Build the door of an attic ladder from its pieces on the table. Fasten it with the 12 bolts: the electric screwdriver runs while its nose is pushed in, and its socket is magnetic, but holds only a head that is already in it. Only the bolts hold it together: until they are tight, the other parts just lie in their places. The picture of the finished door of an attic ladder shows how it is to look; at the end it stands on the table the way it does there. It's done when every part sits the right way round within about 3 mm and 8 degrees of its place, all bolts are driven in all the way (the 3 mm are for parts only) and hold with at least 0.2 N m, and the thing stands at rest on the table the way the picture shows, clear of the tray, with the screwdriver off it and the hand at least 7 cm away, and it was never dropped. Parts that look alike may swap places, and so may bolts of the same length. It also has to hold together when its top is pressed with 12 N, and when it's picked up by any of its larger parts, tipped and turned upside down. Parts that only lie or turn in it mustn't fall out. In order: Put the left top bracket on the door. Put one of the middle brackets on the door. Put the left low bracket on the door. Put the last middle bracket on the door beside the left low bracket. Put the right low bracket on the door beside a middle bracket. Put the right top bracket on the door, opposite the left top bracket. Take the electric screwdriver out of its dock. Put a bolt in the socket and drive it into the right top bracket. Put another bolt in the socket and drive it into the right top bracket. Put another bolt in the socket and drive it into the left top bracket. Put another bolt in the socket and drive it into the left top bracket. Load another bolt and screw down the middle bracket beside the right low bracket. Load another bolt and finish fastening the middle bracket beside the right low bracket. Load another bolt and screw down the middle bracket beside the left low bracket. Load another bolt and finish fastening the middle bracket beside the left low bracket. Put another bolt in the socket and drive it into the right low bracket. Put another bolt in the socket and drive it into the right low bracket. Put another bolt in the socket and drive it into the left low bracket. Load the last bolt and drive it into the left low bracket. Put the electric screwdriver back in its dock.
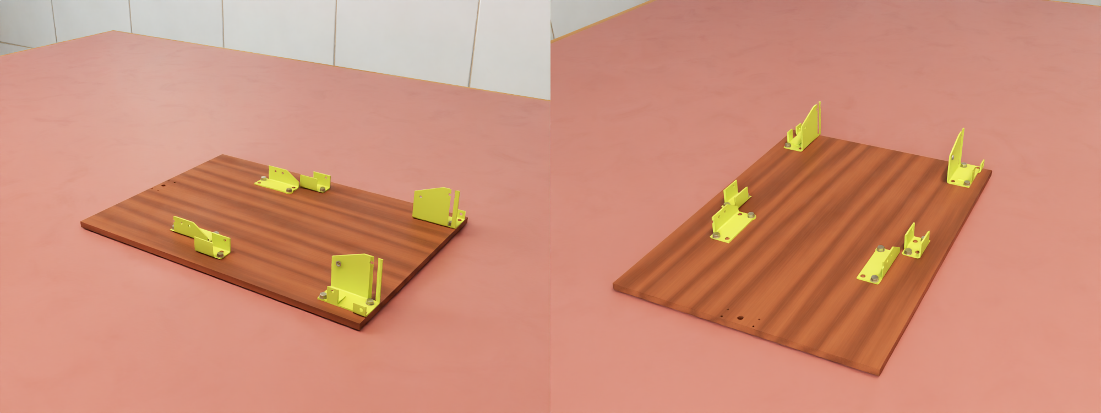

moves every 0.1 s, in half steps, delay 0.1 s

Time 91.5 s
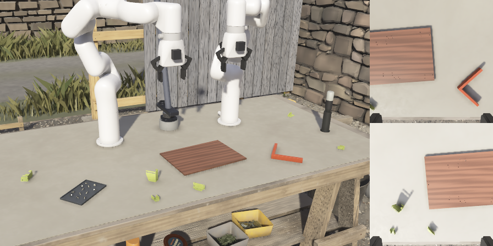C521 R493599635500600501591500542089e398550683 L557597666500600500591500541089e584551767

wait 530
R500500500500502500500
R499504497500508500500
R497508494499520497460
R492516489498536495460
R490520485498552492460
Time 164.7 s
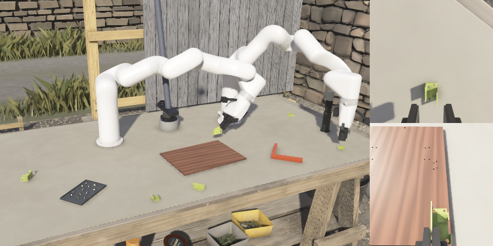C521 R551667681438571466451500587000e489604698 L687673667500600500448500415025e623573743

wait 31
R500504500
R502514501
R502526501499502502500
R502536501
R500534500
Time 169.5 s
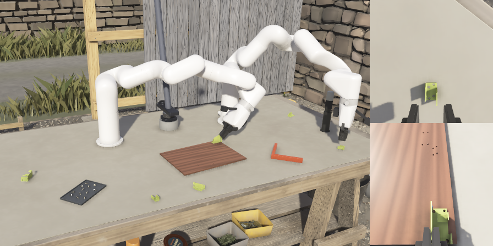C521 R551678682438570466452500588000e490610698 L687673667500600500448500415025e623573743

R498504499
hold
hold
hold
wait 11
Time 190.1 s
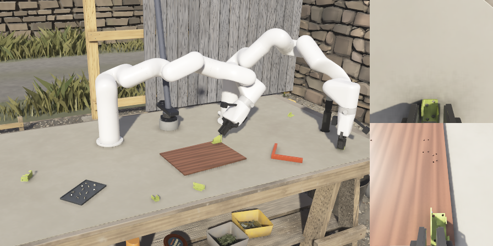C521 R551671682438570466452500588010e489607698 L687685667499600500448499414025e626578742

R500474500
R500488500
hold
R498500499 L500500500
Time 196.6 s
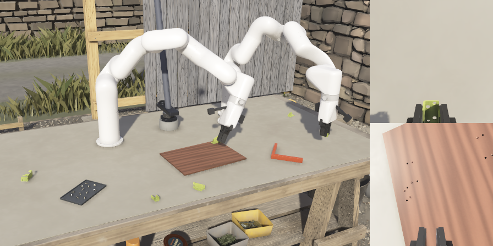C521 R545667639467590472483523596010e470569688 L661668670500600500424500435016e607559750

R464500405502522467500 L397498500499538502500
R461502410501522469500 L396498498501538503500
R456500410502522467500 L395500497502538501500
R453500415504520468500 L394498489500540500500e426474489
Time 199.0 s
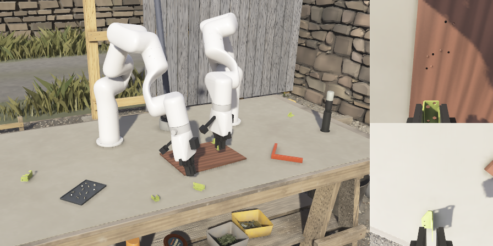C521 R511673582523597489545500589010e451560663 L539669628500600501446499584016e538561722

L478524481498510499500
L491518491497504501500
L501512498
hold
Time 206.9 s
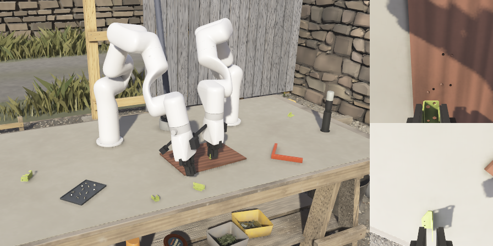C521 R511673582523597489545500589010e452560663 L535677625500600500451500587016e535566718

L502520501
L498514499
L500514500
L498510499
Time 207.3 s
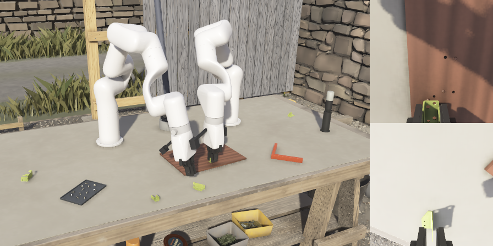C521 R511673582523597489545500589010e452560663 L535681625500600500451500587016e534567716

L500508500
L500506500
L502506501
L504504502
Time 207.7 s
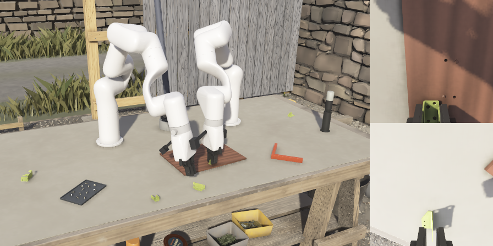C521 R511673582523597489545500589010e452560663 L535682625500600500451500587016e534568716

L504504502
L504504502
L504506505
L503508504
hold
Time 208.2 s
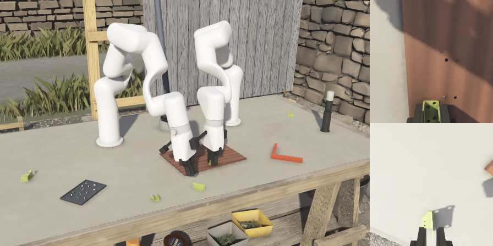C521 R511673582523597489545500589010e452560663 L535683625500600499452500587016e534568716

L503508504
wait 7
L503504504
L504502502
hold
hold
L505502503
hold
L504504502
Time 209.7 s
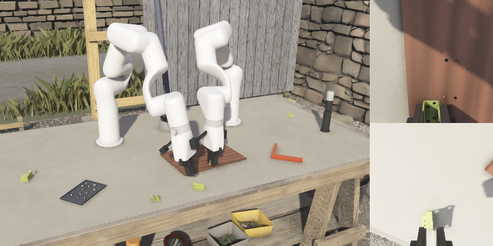C521 R511673582523597489545500589010e452560663 L535683625500600500451500587016e534568716

L500506500
L499506502
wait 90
L499506502500502500514
R503508499 L499506502500502500510
R505516498
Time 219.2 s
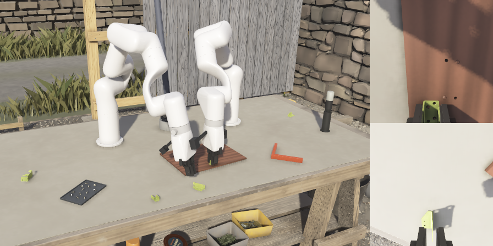C521 R511673581523597489545500589010e452560663 L535683625500600500452500588016e534568716

R507528499
R510532499 L499498497500500500500
R509534500 L501494498
R508530498 L500490500
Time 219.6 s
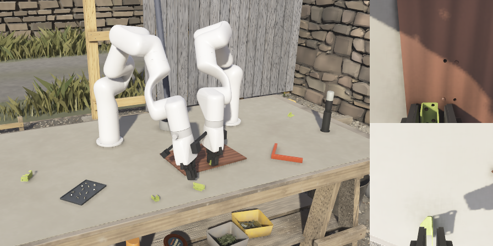C521 R513679581523597489545499589010e455563661 L535683625500600500452500588026e534568716

R505522496 L500478500e499492511
R503516499 L500464500
R503508499 L500454500
R503506499500500500490 L500454500
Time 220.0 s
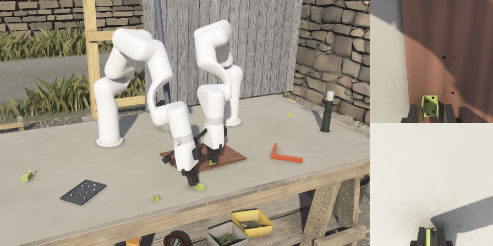C521 R514683581523597489545500589010e457565659 L535678625500600500452500588026e535565719

L499464502
L501474498
L500488500
hold
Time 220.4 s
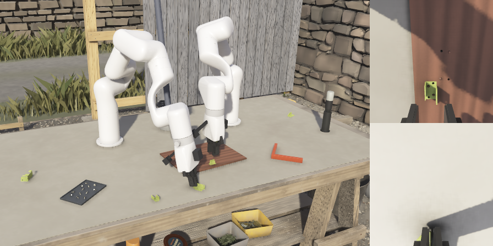C521 R514684581523597489545499589001e457565659 L535671625500600500452500588026e537563721

hold
hold
hold
hold
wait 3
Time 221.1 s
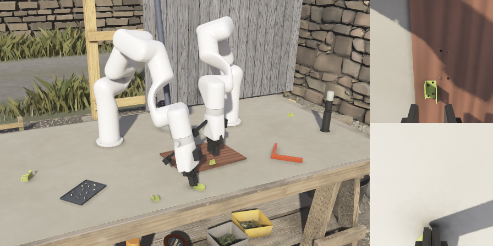C521 R514684581523597489545499589001e457565659 L535671625500600500452500588026e537563720

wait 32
R500498500 L499498502499496502500
R500492500 L498496504499492506484
R500482500 L497494505497482514500
R499470502500498500500 L498490508496472520500
R501460507498490499500 L495486513496464528500
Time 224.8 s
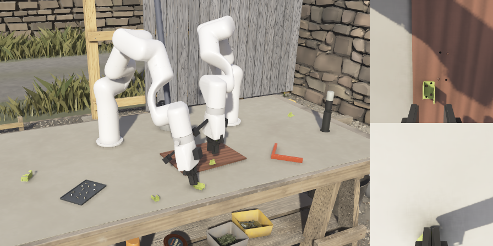C521 R514681581523597489545500589001e456564660 L535670626493600498444498583018e540561722

R502450513498480499500 L491484516497458535500
R505452523497464501500 L493482517498454540500e539476521
R507458533496448500500 L493480517503450545500
R507472541495438497500 L490480518506452547500
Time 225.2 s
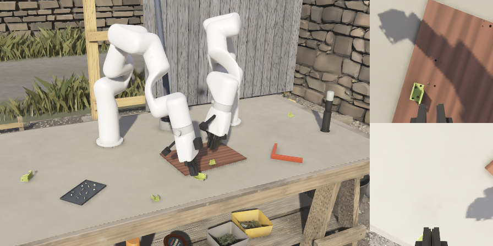C521 R515672584525596491527502596001e450559663 L533666629470595491424482562010e548556726

R507478541496434495500 L492480518509452546500
R508482543494432494500 L492478518512454548500
R507488545493430492500 L492478518516456550500
R507492545491430491500 L494478519519460549500
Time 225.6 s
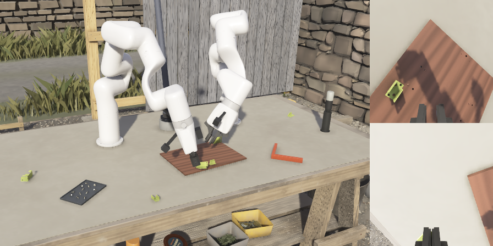C521 R516667593530595500479506598001e444556664 L531662633444581483419451532010e555553729

R505494544490434490500 L492480518520464547500
R507492545489434487500 L494480515519468545500
R505490544489432487500 L496484516519472540500
R504488543488434484500 L497484510514480533500
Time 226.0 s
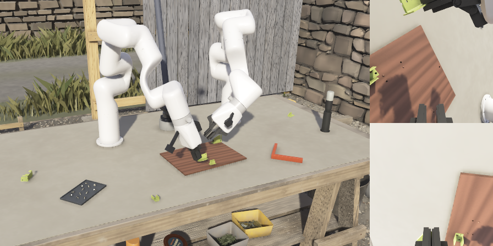C521 R518666603536593509437517576001e440554666 L530658636426563476435424504010e560552731

R505486541486436483500 L498492508511490522500
R504488543487434482500 L498496504507494513500
R505484544486434481500
R503484545485436478500
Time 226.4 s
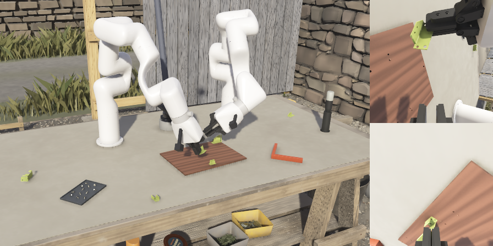C521 R519663612540590518413532537001e436552668 L530656638420554474446416493010e560552730

R503484545483436477500
R504486543485438478500
R504484539485444478500
R500490532489458483500
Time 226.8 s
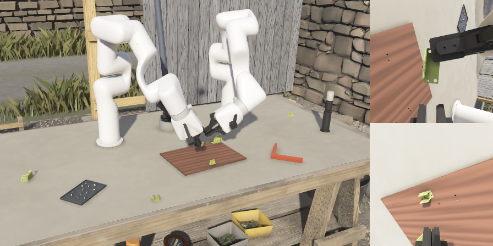C521 R519660621544586527412547492001e433551670 L530656638420554474446416493010e560552730

R502492522492472486500
R499498511497484494500
hold
hold
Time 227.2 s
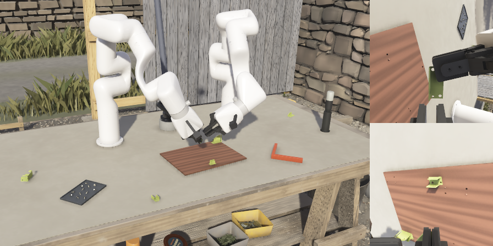C521 R519659625546583531420554474001e432550671 L529656638420554474446416493010e560552730

hold
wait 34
L498502499
L492508498
L482514495500502500500
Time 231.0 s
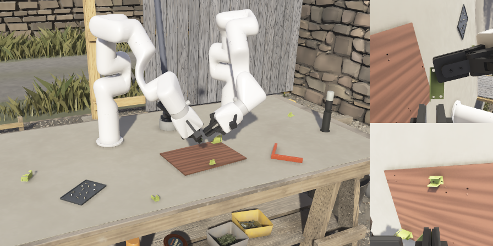C521 R519659624546583531420554474001e432550671 L529657637420554474446416493010e559552729

L475518491
L474518490
L478516490e476510482
L482510495
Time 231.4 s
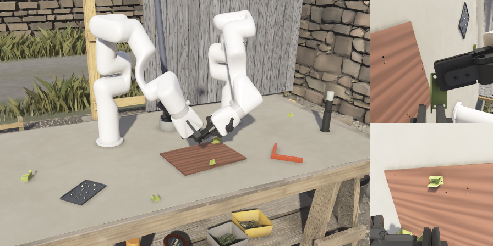C521 R519659624546583531420554474001e432551671 L524660636420554475446416494010e555554725

L491506495500500500500
L496504498
hold
hold
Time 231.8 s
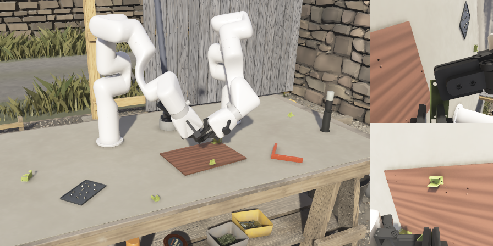C521 R519659624546583531420554474001e432551671 L522662635419554475446416494010e554555725

L500500500500500500490
hold
hold
hold
hold
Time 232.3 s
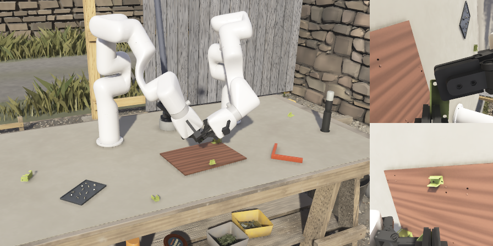C521 R519659624546583531420554474001e432550671 L522662635419554475446416494002e554555725

hold
hold
hold
hold
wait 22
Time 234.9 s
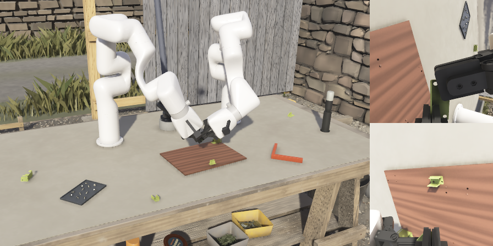C521 R519659624546583531420554474001e432550671 L522662635419554475446416494001e554555725

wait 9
R500500500500500500514
R500500500500500500503
hold
R500498500
R496494498
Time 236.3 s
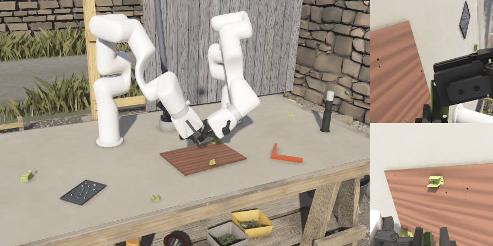C521 R519659624546583531420554474008e432550671 L522662635419554475446416494001e554555725

R492482493
R484472487500500500518
R478468474497498501500 L500500500502498501500
R470472459495498504500 L499502502504496500500
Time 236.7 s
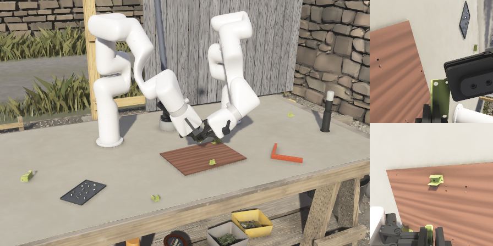C521 R517655623546583531420554474008e430550673 L522661635419554475446416494001e554555725

R468482441492496510500 L494502506514492496500
R470498431489494512500 L490502510523486492500
R467514420488492514500 L486502513534478489500
R468520414485492515500 L481506517543470487500
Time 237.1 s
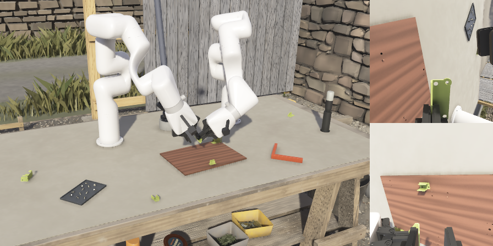C521 R510652610540588526418547468026e431551669 L521662636423559476445419480001e555553728

R465524414484492516500 L479506518547464485500
R462524415484492516500 L478506520549460481500
R458524415486492517500 L478504520547456480500
R456526419486492517500 L475504520546454479500
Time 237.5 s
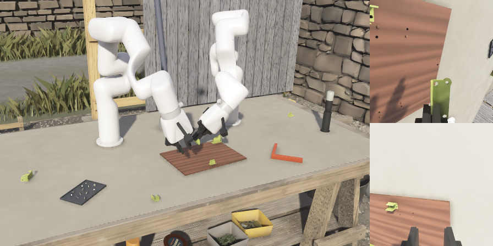C521 R503657592528594519415533458026e436554661 L517663640436574480448439440001e555551734

R450524420484492516500 L476506523544450478500
R448522424484490516500e521518475 L477504521539448478500
R444524423486490517500 L476506523538446477500
R446524429486492517500 L477506521536444476500
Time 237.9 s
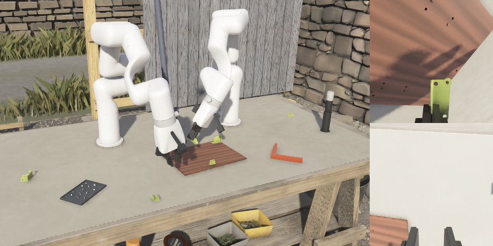C521 R492662576515598510415518450026e440558655 L512664645455588485468469410001e554551737

R445526433486492517500 L478504520533444477500
R447528439487492516500 L479504521530442475500e473504508
R457534454491494513500 L481506522525442475500
R469532465493496508500 L479506521521444475500
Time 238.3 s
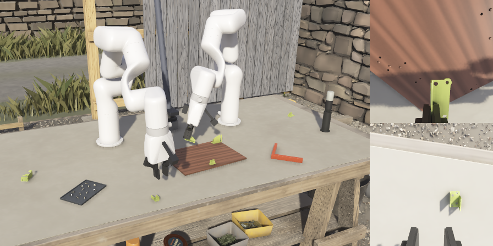C521 R481668562503600502417504444026e442562649 L508665649476597492504493400001e550551738

R485530482497498505500 L482508520518446476500
R492524493 L483510518515452476500
R501512498 L488516514511460481500
L490522510506472485500
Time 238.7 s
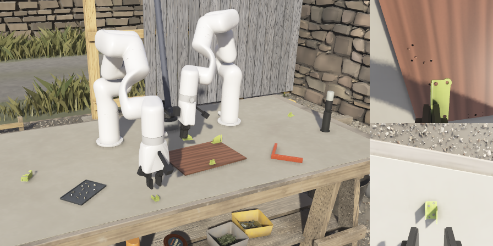C521 R478673559500600500418500443026e444564646 L504667653495600498540500408001e541554739

L494524506504486493500
L499520502501494498500
L501510498500498500500
hold
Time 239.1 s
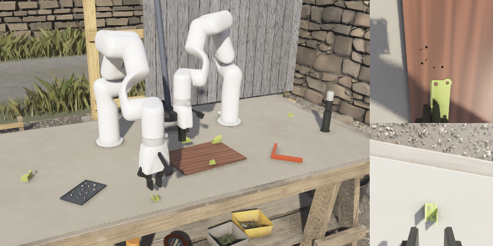C521 R478674559500600500418500443026e444564647 L503671654500600500549500413001e537556738

hold
hold
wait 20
L500504500
L500512500
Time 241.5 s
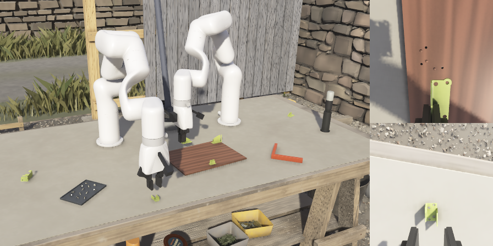C521 R478673559500600500418500443026e444564647 L503672654500600500549500413001e537556738

L500522500501498498500
L500530500
L500534500500498500500
L501530498500498500500
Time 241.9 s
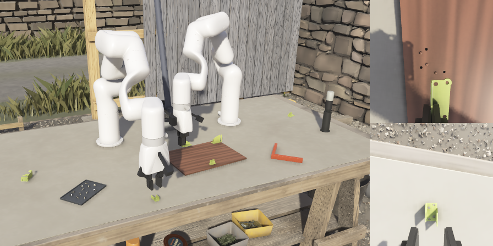C521 R478673559500600500418500443026e444564647 L503677654501600501549500413001e533559736

L500522500
L500514500
L502512501e488506500
L500510500
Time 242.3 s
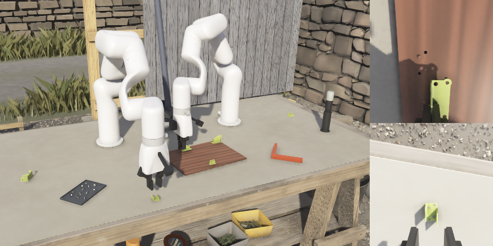C521 R478673559500600500418500443026e444564647 L503681654501600501550500413001e530560736

L500508500
L498504499
L498504499
L496504498
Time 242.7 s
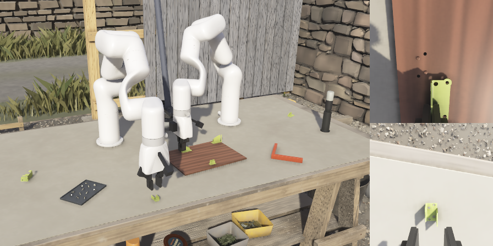C521 R478673559500600500418500443026e444564647 L503683654501600501550500413001e529561735

L499504497
hold
L500502500
L501504503
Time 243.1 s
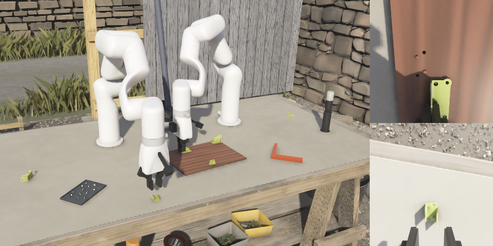C521 R478673559500600500418500443026e444564647 L503683654501600501550500413001e529561735

L503506504
hold
hold
hold
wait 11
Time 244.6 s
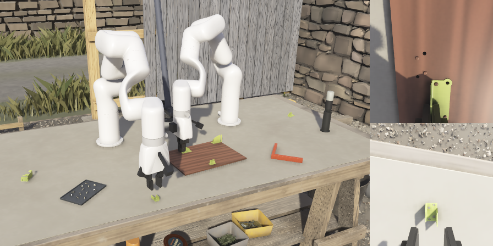C521 R478673559500600500418500443026e444564647 L503683654501600500550500413001e529561735

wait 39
L501502503500500500514
R500506500 L501502503500500500504
R500512500
R499524502
